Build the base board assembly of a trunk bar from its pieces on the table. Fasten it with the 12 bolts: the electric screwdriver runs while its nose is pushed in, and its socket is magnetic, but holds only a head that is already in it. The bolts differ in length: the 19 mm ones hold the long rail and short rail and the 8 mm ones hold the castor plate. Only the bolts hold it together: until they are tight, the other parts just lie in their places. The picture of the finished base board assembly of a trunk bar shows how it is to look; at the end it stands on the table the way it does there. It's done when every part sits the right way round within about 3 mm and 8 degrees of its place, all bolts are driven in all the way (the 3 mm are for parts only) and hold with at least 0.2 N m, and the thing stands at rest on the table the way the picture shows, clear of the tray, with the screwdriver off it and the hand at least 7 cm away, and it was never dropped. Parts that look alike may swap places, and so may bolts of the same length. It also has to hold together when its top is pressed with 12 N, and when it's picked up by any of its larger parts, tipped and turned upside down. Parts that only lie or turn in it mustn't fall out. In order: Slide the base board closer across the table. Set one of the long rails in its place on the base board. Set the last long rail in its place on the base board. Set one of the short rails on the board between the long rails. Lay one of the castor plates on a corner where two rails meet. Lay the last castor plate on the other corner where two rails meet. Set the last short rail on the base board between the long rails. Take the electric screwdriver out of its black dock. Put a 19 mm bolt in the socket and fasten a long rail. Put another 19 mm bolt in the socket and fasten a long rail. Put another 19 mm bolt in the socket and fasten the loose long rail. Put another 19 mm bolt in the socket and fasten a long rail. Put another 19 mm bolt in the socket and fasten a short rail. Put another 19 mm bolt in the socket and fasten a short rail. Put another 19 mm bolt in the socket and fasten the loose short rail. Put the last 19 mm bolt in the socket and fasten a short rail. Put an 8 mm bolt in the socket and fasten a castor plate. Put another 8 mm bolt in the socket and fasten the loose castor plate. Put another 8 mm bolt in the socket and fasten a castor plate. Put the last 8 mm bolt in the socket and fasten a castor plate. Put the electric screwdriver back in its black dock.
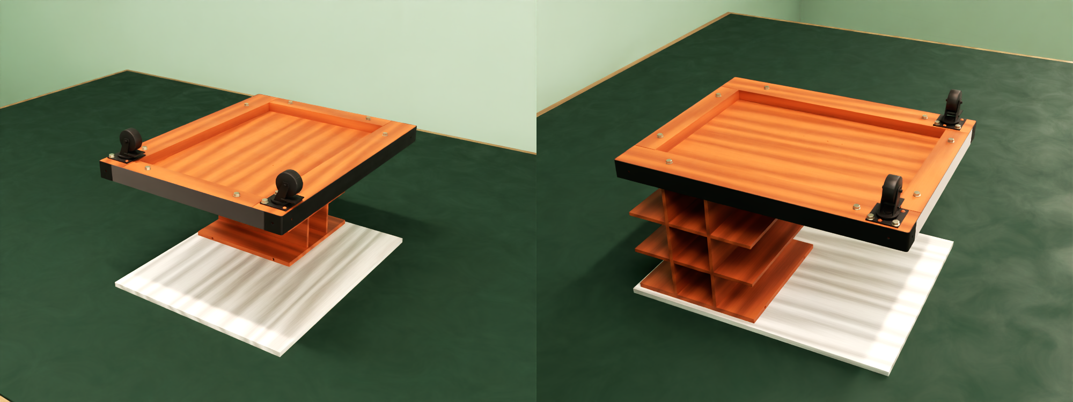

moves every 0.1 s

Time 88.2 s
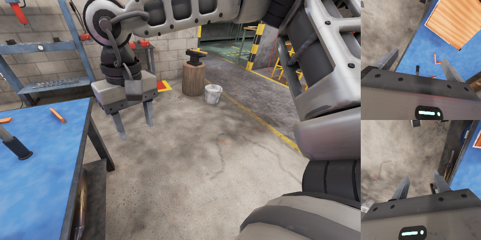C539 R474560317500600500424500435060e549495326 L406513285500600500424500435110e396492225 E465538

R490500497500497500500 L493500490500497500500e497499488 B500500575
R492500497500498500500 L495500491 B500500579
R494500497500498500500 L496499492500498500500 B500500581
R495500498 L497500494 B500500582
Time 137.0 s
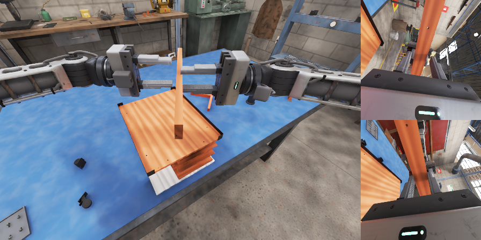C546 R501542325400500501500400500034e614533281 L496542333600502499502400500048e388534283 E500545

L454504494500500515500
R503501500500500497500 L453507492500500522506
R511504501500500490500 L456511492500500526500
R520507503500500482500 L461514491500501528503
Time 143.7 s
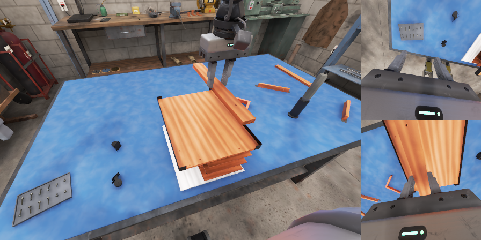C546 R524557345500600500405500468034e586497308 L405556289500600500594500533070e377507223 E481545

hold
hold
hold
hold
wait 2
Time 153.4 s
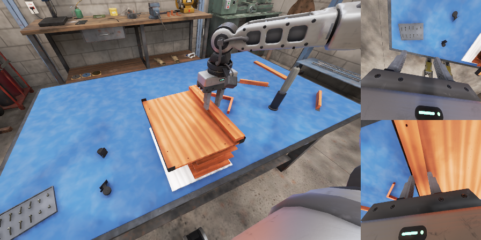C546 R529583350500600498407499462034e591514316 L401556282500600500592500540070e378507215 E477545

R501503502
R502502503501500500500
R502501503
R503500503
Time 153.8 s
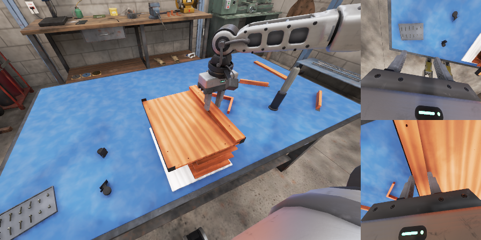C546 R530584350500600500408500461034e591514316 L401556282500600500592500540070e378507215 E477545

R503500502501501499500
R502501502502500497500
R500501501502500496500
R500502501502500495500
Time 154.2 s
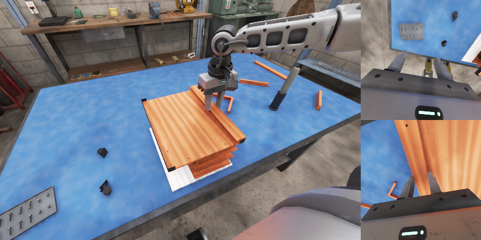C546 R531584351503600501408504462034e591514316 L401556282500600500592500540070e378507215 E477545

R499502501502500496500
R500502500502500496500
R500503500502500496500
hold
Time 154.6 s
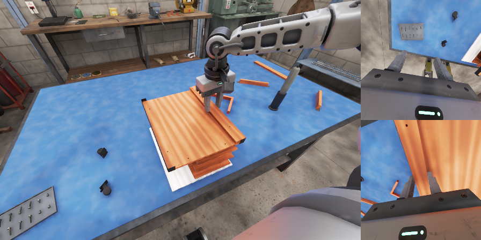C546 R530585351509599504408510462034e588513317 L401556282500600500592500540070e378507214 E477545

hold
hold
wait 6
R500501500500500500515
R500501500500500500512
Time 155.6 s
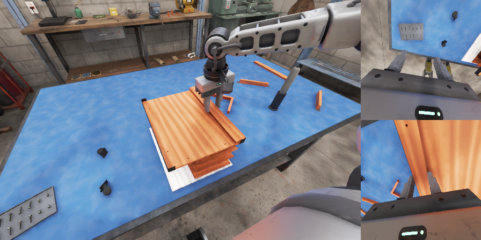C546 R530585351510599504408511462034e587512317 L401556282500600500592500540070e378507215 E477545

hold
hold
R500498500
R499492500
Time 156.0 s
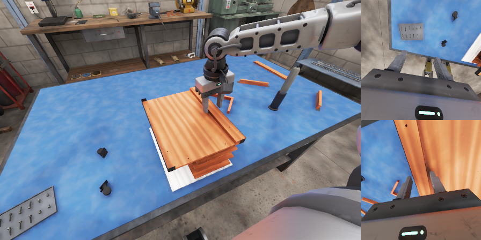C546 R531585351510599504408511462046e588512317 L401556282500600500592500540070e378507215 E477545

R499485500
R499479499500500501506
R500474498499500502508
R499468499498500504500
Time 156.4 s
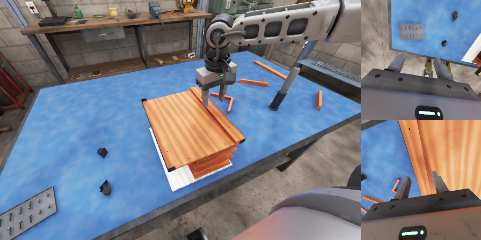C546 R530577350509600504408510462054e589510316 L401556282500600500592500540070e378507215 E477545

R498463500498500505505
R498465500498500505500
R499472499498500505500
R500481499498500503500
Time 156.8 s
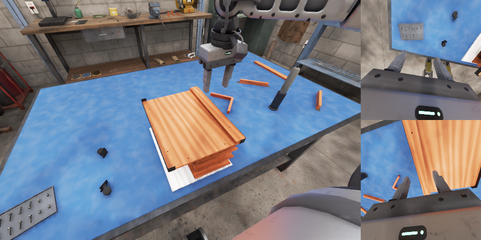C546 R530564350502600501408503462059e591508313 L401556282500600500592500540070e378507215 E477545

R500488499499500502500
R499494500
R500498500500500500504
hold
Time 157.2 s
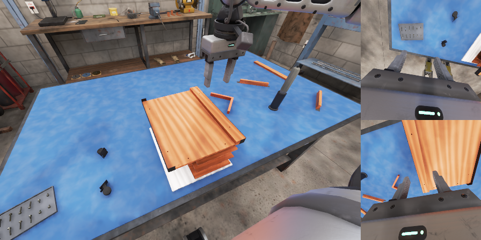C546 R529559350499600500408499462061e592507313 L401556282500600500592500540070e378507215 E477545

hold
R500501500500500500497
hold
hold
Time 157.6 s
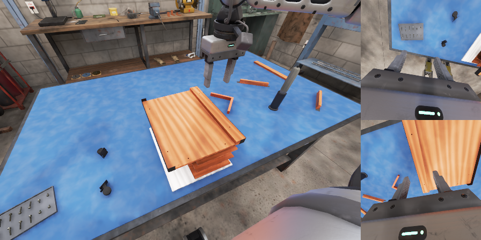C546 R529559350499600500408500462060e592507313 L401556282500600500592500540070e378507215 E477545

hold
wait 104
B500500502
R497500501e497495500 L499500498 B500500507
R493500501500499500500 L497500495500499500500 B500500514
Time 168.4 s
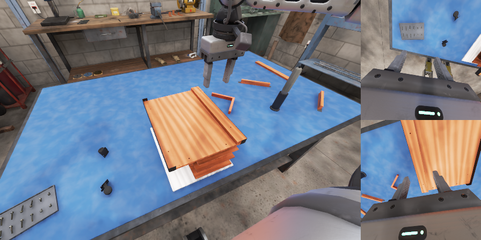C546 R529559350499600500408500461060e592507312 L401556282500600500592500540070e378507215 E477545

R489499501500498500500 L495500491500497500500 B500500521
R487499502500497500500 L494500489500497500500 B500500528
R486500502500497500500 L493500489500497500500 B500500534
R486501502500497500500 L494500488500497500500 B500500541
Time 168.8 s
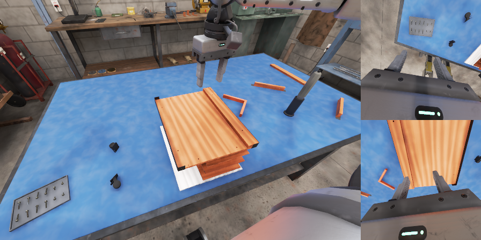C546 R523559351500600500409500458060e588505314 L398556277500600500590500544070e377509212 E477545

R486500502500497500500 L494500488500497500500 B500500547
R486499502500497500500 L495500489500497500500 B500500553
R487500501500497500500 L495500490500497500500 B500500558
R488500501500497500500 L495500490500497500500 B500500563
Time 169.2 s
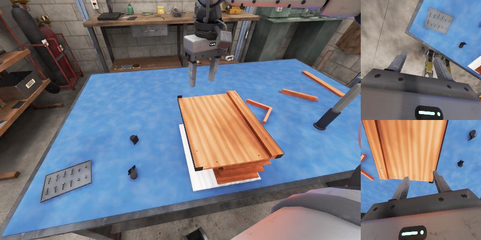C546 R518559352500600500411500454060e584504315 L396556273500600500588500548070e376513208 E477545

R488500501500497500500 L496500490500497500500 B500500568
R489500500 L496500491 B500500572
R490500500500498500500 L496500492499498500500 B500500576
R492500501501498500500 L497500493 B500500579
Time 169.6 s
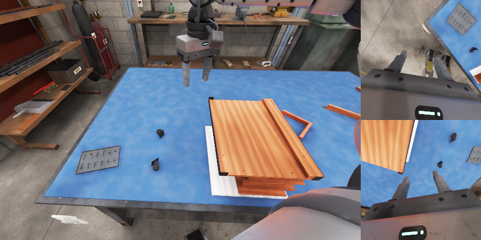C546 R514559352500600499413500451060e578503319 L395556269500600500586500551070e376515201 E477545

R493500501501498500500 L498500493500498500500 B500500582
R494500500 L498500494 B500500583
R495500499500499501500 L498500495500499500500 B500500585
R496500500 L499500497 B500500586
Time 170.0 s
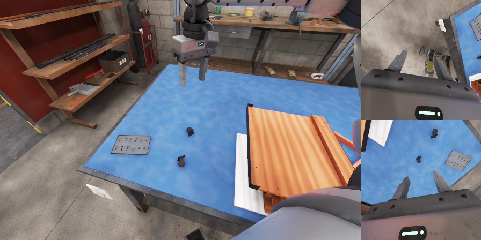C546 R511559352500600500414500449060e576503320 L394556267500600500585500552070e376517199 E477545

R497500500500499500500 L499500498500499500500 B500500586
B500500585
R500500500 B500500585
B500500584
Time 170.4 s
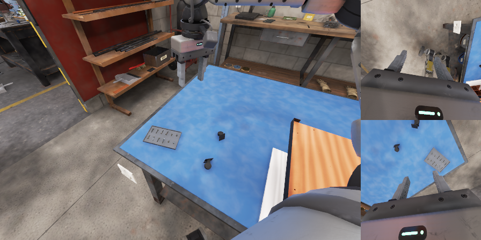C546 R510559352500600500414500448060e575503320 L394556266500600500585500553070e376518198 E477545

R502500500 L501500501 B500500582
R504500500500501500500 L502500503500501500500 B500500578
R506499500 L502500505 B500500575
R507499500500502500500 L502500505500502500500 B500500572
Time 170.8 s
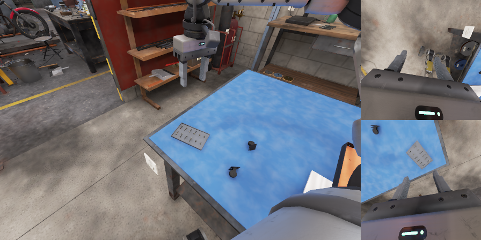C546 R512559352500600500414500449060e579503318 L394556268500600500585500552070e376517203 E477545

R507500500 L502500505 B500500568
R508500499500502500500 L503500506499502500500 B500500563
R509500499 L504499508499502501500 B500500558
R510500499500502500500 L504499509500502501500 B500500553
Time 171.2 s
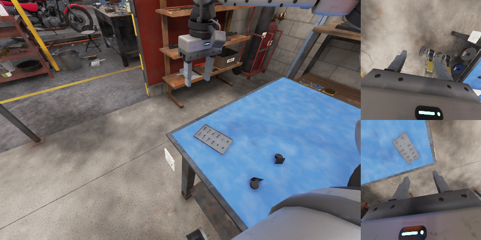C546 R515559352500600500413500451060e579504319 L395556270500600499587501550070e376515202 E477545

R511501499500503500500 L504500509500502500500 B500500547
R511500499500503500500 L504501510500503499500 B500500540
R513500499500503501500 L505500511500503500500 B500500534
R513500499500503500500 L506500511500503500500 B500500528
